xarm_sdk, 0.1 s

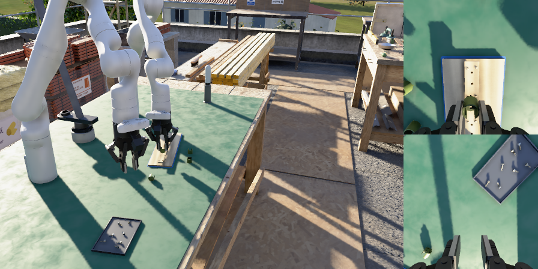R 459 -390 163, 0 0 -100, -63 -77 0, 26. L 422 -66 69, 0 0 -100, -97 -24 0, 19. Camera 958 -1223 702, -28 86 -42, 95 31 1
right.set_servo_cartesian([458.6, -390.2, 163.5, 180.0, -0.1, -39.4])
right.set_gripper_position(259)
left.set_servo_cartesian([422.1, -66.0, 69.3, -179.9, 0.1, -76.3])
left.set_gripper_position(193)

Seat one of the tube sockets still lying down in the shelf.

right.set_servo_cartesian([458.7, -390.1, 163.5, 180.0, -0.1, -39.4])
left.set_servo_cartesian([420.7, -65.7, 61.3, -179.8, 0.0, -76.2])
left.set_gripper_position(0)
